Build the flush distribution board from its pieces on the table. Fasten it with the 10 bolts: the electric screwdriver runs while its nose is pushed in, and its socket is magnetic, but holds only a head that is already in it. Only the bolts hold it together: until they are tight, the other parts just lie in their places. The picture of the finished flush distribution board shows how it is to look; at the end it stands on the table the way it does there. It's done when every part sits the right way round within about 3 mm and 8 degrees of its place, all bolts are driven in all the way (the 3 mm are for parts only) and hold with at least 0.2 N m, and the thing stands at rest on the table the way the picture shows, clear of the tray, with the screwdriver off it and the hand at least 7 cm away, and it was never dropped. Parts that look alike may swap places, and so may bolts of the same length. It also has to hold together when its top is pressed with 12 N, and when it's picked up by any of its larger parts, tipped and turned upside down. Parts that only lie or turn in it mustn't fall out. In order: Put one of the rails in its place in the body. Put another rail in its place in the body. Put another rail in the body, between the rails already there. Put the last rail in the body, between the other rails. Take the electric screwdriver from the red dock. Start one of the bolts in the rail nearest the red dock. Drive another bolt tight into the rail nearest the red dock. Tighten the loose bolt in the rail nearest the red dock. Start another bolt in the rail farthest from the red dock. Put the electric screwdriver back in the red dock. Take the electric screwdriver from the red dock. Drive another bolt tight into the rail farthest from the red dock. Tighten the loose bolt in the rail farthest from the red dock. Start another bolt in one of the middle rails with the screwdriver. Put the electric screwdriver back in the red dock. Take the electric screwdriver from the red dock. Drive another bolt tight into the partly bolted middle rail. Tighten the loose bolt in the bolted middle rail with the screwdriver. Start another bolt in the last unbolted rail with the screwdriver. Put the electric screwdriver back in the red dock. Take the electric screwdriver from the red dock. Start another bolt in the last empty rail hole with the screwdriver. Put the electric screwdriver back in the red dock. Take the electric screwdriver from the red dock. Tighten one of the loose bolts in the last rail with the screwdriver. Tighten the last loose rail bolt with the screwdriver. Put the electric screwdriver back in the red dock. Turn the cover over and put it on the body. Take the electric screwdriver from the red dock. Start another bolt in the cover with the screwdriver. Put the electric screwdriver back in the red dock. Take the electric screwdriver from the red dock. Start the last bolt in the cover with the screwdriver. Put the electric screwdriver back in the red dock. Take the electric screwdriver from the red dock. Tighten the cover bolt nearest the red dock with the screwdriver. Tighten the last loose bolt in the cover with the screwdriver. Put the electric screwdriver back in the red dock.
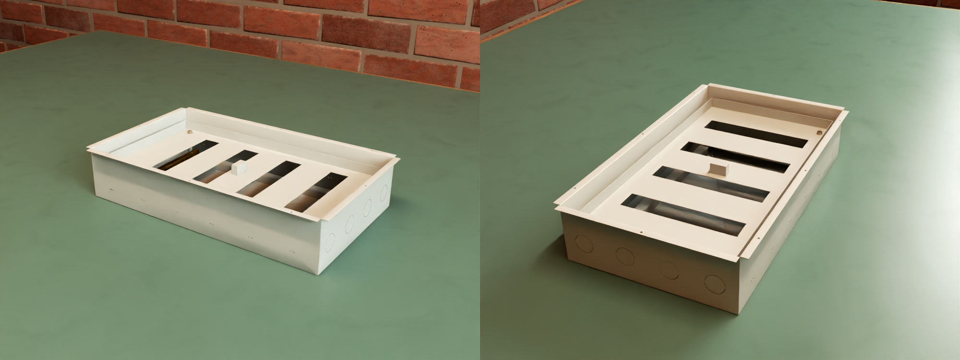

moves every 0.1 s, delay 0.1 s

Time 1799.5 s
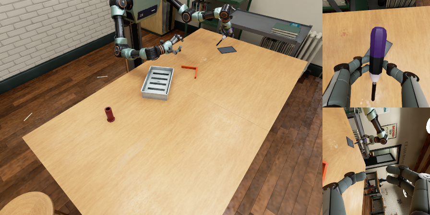C546 R532650542587495548503401485040t500471629i512528631m488528631e422675564 L633676630534589532566502425024t500521646i512480646m488479646e554647658

B486438500
B486436500
B485432500
B485431501
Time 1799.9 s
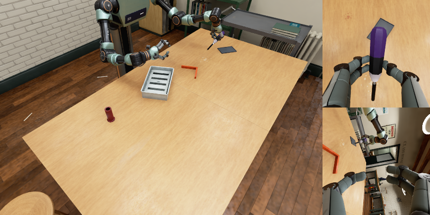C546 R509650525587495548503401485040t500471629i512528631m488528631e400675547 L611676613534589532566502425024t500521646i512480646m488479646e531647641

B485429501
B485430500
B484428500
B484429500
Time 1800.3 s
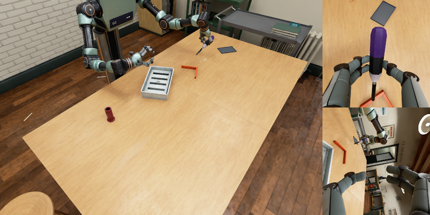C546 R484650506587495548503401485040t500471629i512528631m488528631e375675528 L586676594534589532566502425024t500521646i512480646m488479646e506647622

B485430500
B485433500
B485434501
B486435501
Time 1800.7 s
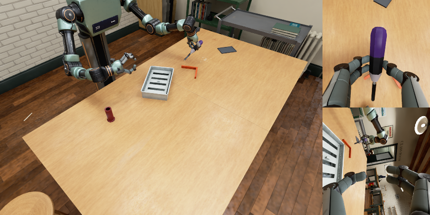C546 R459650487587495549503401485040t500471629i512528631m488528631e350675509 L560676575534588532566502425024t500521646i512480646m488479646e481647603

B487438500
B487441500
B488445500
L500498502 B489449500
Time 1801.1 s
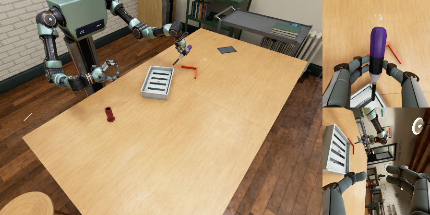C546 R436650469587495549503401485040t500471629i512528631m488528631e327675492 L538676558534588532566502425024t500521646i512480646m488479646e459647586

B490452500
B491457500
B492462500
B492467500
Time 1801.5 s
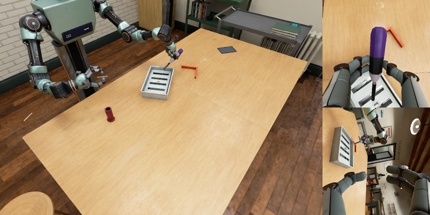C546 R419650456587495549503401485040t500471629i512528631m488528631e311675479 L521676545534588532566502425024t500521646i512480646m488479646e442647573

Lt500476490m500516495 B494473501
B495478501
B496483500
Lt500477490m500517494 B498489500
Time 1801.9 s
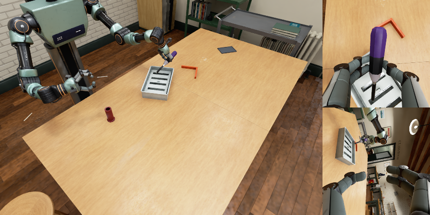C546 R409650449587495549503401485040t500471629i512528631m488528631e300675471 L511676537534588532567502425024t500521646i512480646m488479646e431647565

hold
hold
hold
hold
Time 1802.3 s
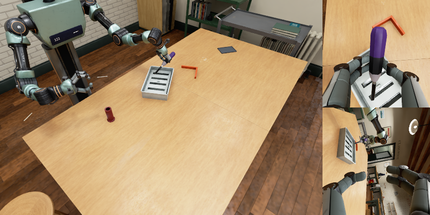C546 R407650447587495549503401485040t500471629i512528631m488528631e298675469 L508676535534588532566502425024t500521646i512480646m488479646e429647563

hold
hold
hold
hold
